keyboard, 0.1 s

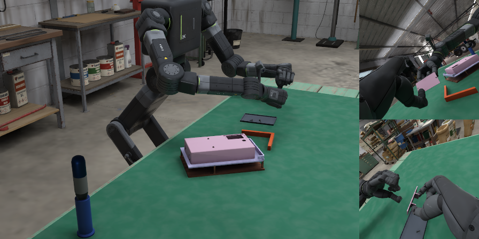R 397 582 1716, 18 47 87, 96 10 -25, 15, tips 16 26 124, 16 67 125, 7 45 63, -10 43 56, -22 42 51. L 413 560 1757, -25 55 -79, 6 83 56, 29, tips 16 -17 107, 16 -78 107, 7 -43 75, -10 -40 66, -21 -39 60. Base. Camera 719, 0 37 93, 100 1 0

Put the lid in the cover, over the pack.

R> x15 L> f2 s3 x1
